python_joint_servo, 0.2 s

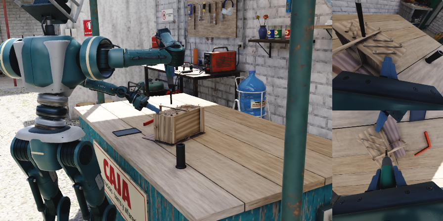R joints 86 58 -70 92 -101 103 -113, 510 -360 349, 13 -10 -99, 58 82 -1, 32. L joints 67 -12 -102 63 -96 12 -13, 421 -312 169, 12 -88 -47, -99 -13 -1, 0. Torso joints 461. Base. Camera -1197 -972 599, 91 34 -24, 35 -94 -3
right.servo_j([1.503, 1.011, -1.230, 1.609, -1.763, 1.792, -1.980])
right.gripper.move(0.032)
left.servo_j([1.167, -0.201, -1.775, 1.097, -1.671, 0.216, -0.234])
left.gripper.move(0.000)
torso.move(0.461)
base.move(0.000, 0.000, 0.000)

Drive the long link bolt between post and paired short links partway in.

right.servo_j([1.505, 1.011, -1.230, 1.609, -1.763, 1.794, -1.980])
right.gripper.move(0.000)
left.servo_j([1.166, -0.202, -1.777, 1.096, -1.672, 0.218, -0.233])
